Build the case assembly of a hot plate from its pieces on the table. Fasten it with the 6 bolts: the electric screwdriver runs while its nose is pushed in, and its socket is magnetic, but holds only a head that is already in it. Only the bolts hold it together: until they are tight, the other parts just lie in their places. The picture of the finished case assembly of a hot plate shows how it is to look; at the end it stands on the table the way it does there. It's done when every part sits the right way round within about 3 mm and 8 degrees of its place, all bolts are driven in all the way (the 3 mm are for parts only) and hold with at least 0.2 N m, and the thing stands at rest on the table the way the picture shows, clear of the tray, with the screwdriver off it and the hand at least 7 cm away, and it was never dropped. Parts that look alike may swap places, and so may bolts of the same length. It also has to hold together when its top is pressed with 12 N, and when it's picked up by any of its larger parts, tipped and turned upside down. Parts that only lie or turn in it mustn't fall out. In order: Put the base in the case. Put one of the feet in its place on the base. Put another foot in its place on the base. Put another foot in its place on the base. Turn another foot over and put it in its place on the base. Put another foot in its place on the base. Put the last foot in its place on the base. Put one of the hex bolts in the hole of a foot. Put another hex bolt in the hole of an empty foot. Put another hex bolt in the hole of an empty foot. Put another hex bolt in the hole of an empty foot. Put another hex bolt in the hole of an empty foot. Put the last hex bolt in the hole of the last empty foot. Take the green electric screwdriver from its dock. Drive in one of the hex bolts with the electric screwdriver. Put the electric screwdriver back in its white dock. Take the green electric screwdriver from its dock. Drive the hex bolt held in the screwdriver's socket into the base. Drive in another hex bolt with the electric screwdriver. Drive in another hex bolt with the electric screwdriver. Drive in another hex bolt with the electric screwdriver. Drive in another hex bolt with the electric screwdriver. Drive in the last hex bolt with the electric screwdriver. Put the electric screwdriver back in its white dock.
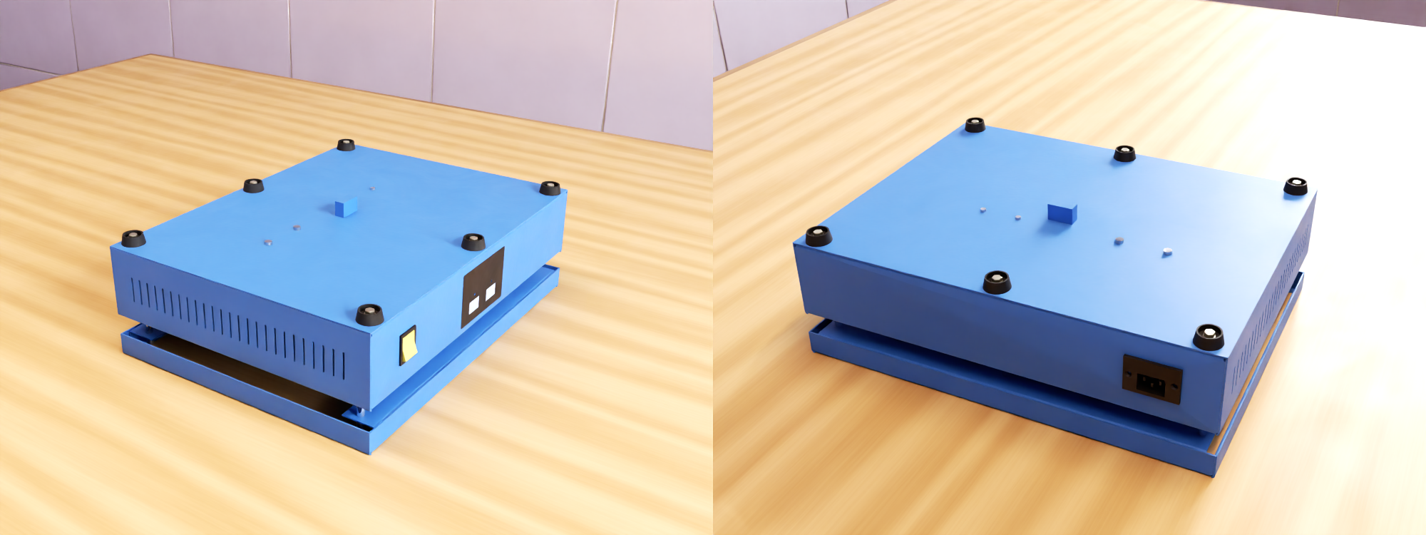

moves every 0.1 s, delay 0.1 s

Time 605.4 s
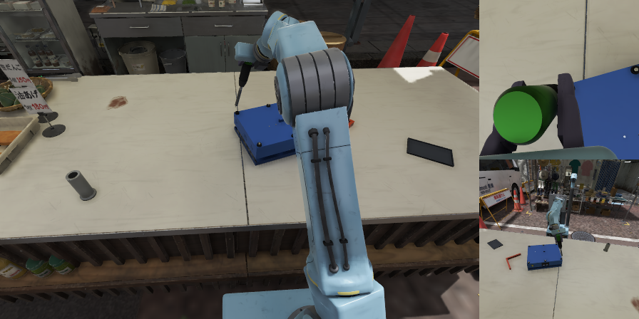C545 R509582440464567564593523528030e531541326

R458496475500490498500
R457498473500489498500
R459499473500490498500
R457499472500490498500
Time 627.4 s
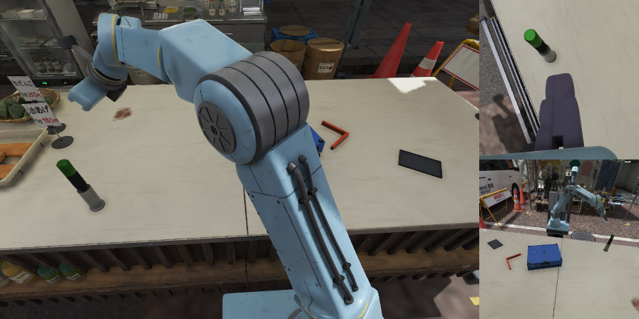C545 R422576371431571514518499598000e511533303

R547513515
R548513515500499500500
R549514515500499500500
R549514514
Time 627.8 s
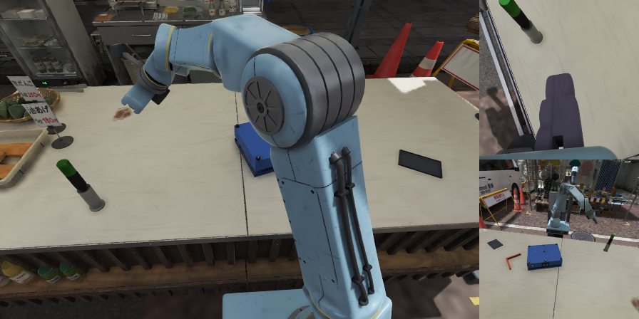C545 R442581377430570512516499599000e523529304

R549514514500498500500
R548513513500498501500
R548514514
R548514515500499500500
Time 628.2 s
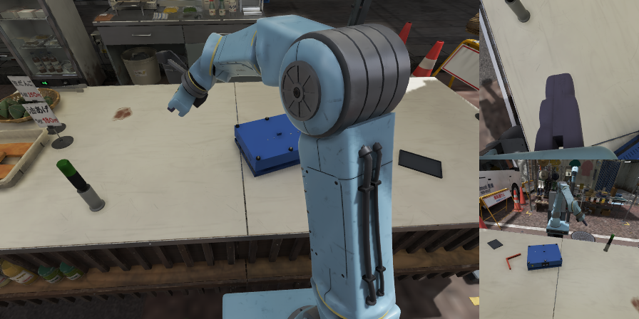C545 R463587382429570511514499599000e532528306

R547515516500499500500
R546515516499499501500
R547514515
R548514516500499500500
